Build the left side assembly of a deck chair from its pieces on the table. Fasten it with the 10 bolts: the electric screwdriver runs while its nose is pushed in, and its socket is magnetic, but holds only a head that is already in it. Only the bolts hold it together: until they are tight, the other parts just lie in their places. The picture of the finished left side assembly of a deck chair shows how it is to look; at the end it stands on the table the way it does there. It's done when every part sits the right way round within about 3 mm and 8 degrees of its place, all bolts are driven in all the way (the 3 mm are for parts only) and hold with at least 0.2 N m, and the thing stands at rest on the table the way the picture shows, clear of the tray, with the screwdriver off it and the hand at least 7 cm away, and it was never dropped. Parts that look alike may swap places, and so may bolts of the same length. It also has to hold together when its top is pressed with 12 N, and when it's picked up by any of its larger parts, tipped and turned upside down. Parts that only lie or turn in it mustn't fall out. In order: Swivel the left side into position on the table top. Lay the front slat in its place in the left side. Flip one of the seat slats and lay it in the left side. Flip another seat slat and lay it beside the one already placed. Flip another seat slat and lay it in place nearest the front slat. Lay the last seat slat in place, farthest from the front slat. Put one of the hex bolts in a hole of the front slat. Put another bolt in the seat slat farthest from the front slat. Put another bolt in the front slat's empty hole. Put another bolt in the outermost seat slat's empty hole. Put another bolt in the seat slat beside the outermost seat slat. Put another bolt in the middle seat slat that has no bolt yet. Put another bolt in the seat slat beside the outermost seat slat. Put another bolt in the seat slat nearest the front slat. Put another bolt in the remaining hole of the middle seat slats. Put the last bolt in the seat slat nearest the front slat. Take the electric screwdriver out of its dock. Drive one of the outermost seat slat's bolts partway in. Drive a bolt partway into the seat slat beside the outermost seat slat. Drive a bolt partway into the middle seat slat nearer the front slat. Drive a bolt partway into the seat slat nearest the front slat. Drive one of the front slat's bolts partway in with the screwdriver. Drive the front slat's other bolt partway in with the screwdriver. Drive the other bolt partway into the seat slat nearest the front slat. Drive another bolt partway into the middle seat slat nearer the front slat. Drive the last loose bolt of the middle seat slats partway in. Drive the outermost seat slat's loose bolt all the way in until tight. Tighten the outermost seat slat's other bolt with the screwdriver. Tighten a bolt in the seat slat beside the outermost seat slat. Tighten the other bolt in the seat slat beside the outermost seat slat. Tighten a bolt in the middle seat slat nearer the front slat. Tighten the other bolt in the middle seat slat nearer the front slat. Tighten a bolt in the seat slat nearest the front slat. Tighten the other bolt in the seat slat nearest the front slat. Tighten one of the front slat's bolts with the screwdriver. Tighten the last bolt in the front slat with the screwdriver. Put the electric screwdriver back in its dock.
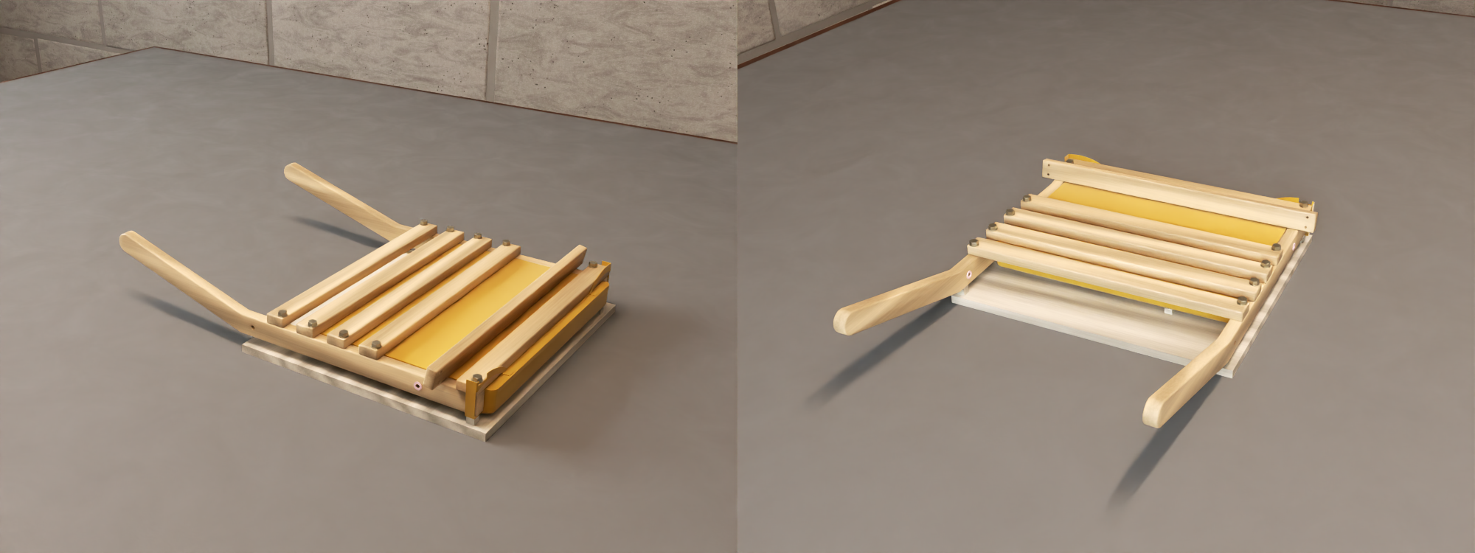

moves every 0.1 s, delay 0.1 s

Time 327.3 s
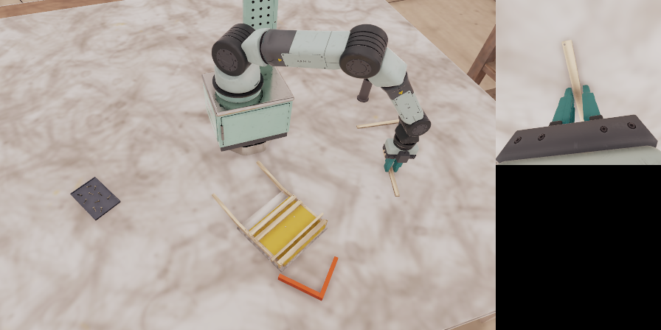C552 R624751441499600500600500498019e571631439

hold
R500500501500500500495
R500500500
R500500500500500500495
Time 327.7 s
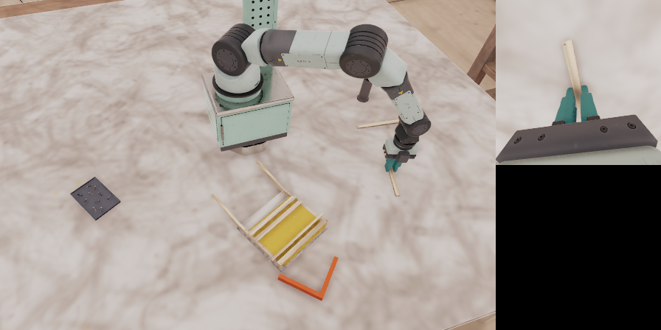C552 R624751441499600500600501498013e571631439

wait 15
R500492500
R499481499
R493474495501502500500
R483475490501504501500
